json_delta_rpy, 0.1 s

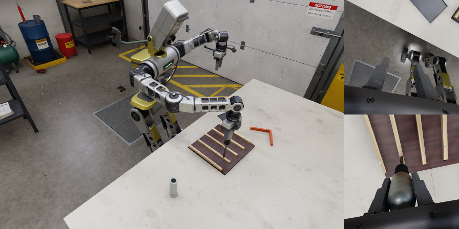R 597 -183 198, 0 0 -100, 27 96 0, 36. L 330 291 320, 0 1 -100, 1 -100 -1, 44. Base. Camera 769 -1037 1011, -40 66 -63, 85 52 0

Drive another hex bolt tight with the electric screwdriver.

{"right": {"grip": 0.23}}
